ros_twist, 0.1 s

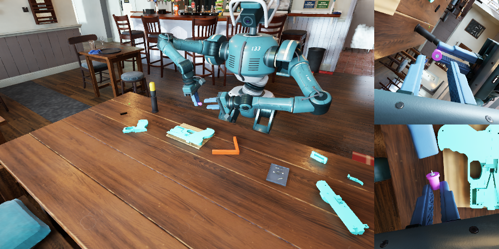R 383 -133 940, -20 19 -96, 97 14 -17, 11. L 375 -69 946, 10 -96 -25, 36 -20 91, 33. Base. Camera 1281 476 1443, -69 -52 -51, -59 81 -3

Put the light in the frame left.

right_twist: {linear: {x: 0.069, y: -0.067, z: -0.062}, angular: {x: -0.11, y: -0.09, z: -0.07}}
right_gripper: {position: 0.000}
left_twist: {linear: {x: -0.007, y: 0.158, z: -0.005}, angular: {x: 0.14, y: 0.40, z: 0.14}}
left_gripper: {position: 0.069}
cmd_vel: {linear: {x: 0.000, y: 0.000}, angular: {z: 0.00}}
